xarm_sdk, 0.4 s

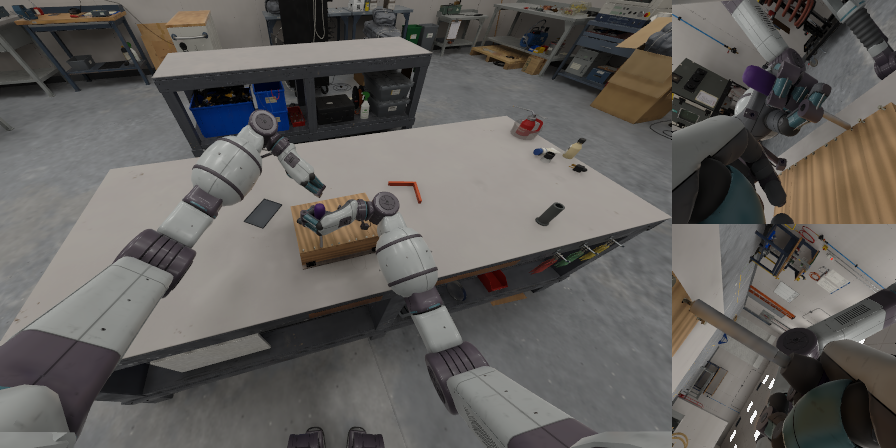R 641 110 225, 46 89 6, -89 45 11, 0, tips 48 77 128, 30 51 81, 8 50 80. L 750 68 194, 16 -43 -89, 77 62 -16, 1, tips 24 -43 133, 27 -74 135, 9 -54 93. Base. Head 0 50. Camera 173 0 713, 64 0 -77, 0 -100 0
right.set_servo_cartesian([640.5, 109.8, 224.6, 62.8, 83.1, 125.8])
right.set_gripper_position(0)
right.move_thumb(47.5, 77.0, 127.8)
right.move_index(29.9, 50.7, 80.8)
right.move_middle(7.7, 50.0, 80.1)
left.set_servo_cartesian([750.4, 67.8, 194.1, -169.9, 25.2, 133.3])
left.set_gripper_position(7)
left.move_thumb(24.4, -42.6, 133.3)
left.move_index(26.7, -73.5, 135.4)
left.move_middle(8.7, -54.4, 93.1)
base.move(0.0, 0.0, 0.0)
head.move(0.0, 50.1)

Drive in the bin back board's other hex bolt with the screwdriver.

right.set_servo_cartesian([640.7, 110.7, 220.1, 60.2, 82.9, 123.2])
right.move_thumb(46.7, 79.5, 126.4)
right.move_index(31.2, 57.9, 72.9)
right.move_middle(8.1, 53.0, 76.1)
left.set_servo_cartesian([750.7, 67.8, 194.0, -169.9, 25.2, 133.3])
left.set_gripper_position(8)
left.move_thumb(24.5, -42.6, 133.3)
left.move_index(26.6, -73.0, 134.9)
left.move_middle(8.7, -53.9, 93.0)
base.move(0.0, 0.1, 0.0)
